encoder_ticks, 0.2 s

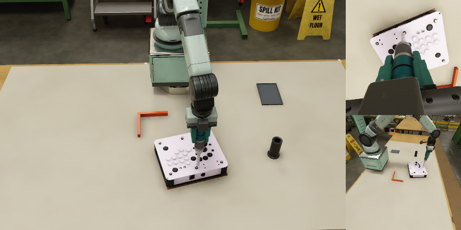R joints -4 46 7 81 -6 54 9, 563 52 223, 0 0 -100, 6 -100 0, 33. Camera 1419 -57 1168, -71 2 -70, 2 100 0
2006,2568,2132,2972,1976,2657,2152,33

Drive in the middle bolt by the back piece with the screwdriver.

2009,2570,2131,2974,1975,2653,2148,0
